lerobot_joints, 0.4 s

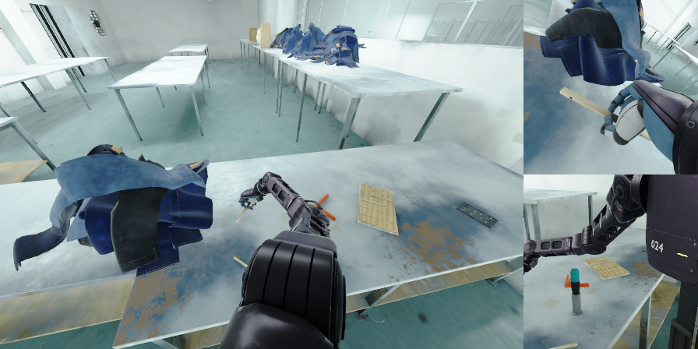R joints -11 50 32 57 83 -60 -44, 327 -571 148, 4 22 -97, 99 -17 0, 1, tips 15 29 90, 16 47 92, 5 38 53, -9 36 47, -18 35 43. Torso joints 817. Base. Head -70 39. Camera 80 -84 789, 26 -73 -63, -94 -33 0
{"j1.pos": -11.1, "j2.pos": 49.6, "j3.pos": 32.1, "j4.pos": 56.7, "j5.pos": 83.2, "j6.pos": -59.7, "j7.pos": -43.7, "grip.pos": 1, "thumb_x.pos": 14.9, "thumb_y.pos": 28.8, "thumb_z.pos": 90.2, "index_x.pos": 15.9, "index_y.pos": 46.6, "index_z.pos": 91.9, "middle_x.pos": 5.5, "middle_y.pos": 37.5, "middle_z.pos": 52.6, "ring_x.pos": -8.8, "ring_y.pos": 35.7, "ring_z.pos": 47.1, "little_x.pos": -18.2, "little_y.pos": 35.1, "little_z.pos": 43.1, "t1.pos": 816.7, "forward.pos": 0.0, "left.pos": 0.0, "turn_left.pos": 0.0, "pan.pos": -70.5, "tilt.pos": 39.1}

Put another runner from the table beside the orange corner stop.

{"j1.pos": -11.3, "j2.pos": 49.6, "j3.pos": 32.3, "j4.pos": 56.6, "j5.pos": 83.5, "j6.pos": -59.8, "j7.pos": -43.9, "grip.pos": 0, "thumb_x.pos": 16.0, "thumb_y.pos": 42.8, "thumb_z.pos": 83.1, "index_x.pos": 18.6, "index_y.pos": 32.7, "index_z.pos": 82.2, "middle_x.pos": 5.5, "middle_y.pos": 37.1, "middle_z.pos": 53.0, "ring_x.pos": -8.6, "ring_y.pos": 35.5, "ring_z.pos": 47.2, "little_x.pos": -17.8, "little_y.pos": 34.7, "little_z.pos": 43.5, "t1.pos": 816.7, "forward.pos": -41.8, "left.pos": -24.4, "turn_left.pos": 0.0, "pan.pos": -70.4, "tilt.pos": 39.1}
